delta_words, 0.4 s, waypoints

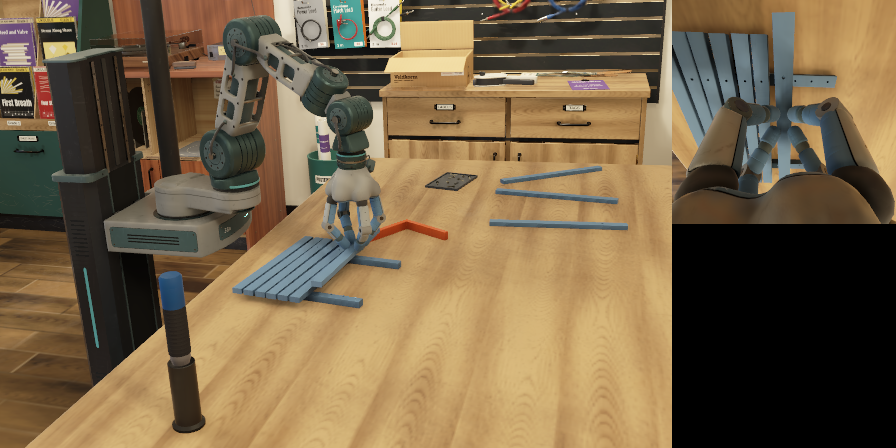R 9 571 1559, -1 100 1, 36 1 -93, 22, tips 0 -21 156, 20 0 155, 0 20 155, -20 0 155. Base. Camera 1400, -2 32 95, 100 5 0

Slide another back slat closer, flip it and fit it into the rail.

R right 1 down 11 near 15 cw 1 close 15t500507497i488500494m500488494r513500494 B500500500
